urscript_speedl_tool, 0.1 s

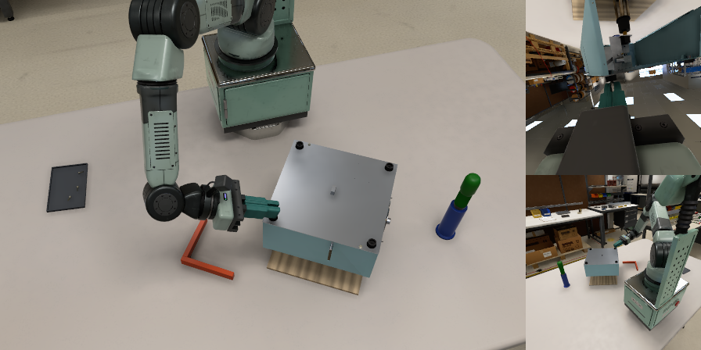R 22 859 590, 93 34 12, -13 0 99, 5. Camera 1085, 0 78 62, 100 0 0

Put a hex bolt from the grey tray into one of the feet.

speedl(in_tool([0.010, 0.000, 0.003, 0.01, -0.09, -0.01]), a=5)
rq_move(254)
